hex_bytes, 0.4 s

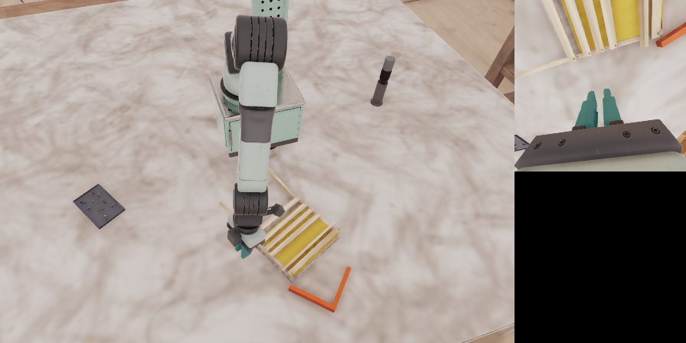R -37 917 464, -10 99 -5, 62 2 -79, 15. Camera 1010, 0 78 62, 100 0 0

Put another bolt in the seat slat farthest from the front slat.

5B54088A684B6FF8C5D68
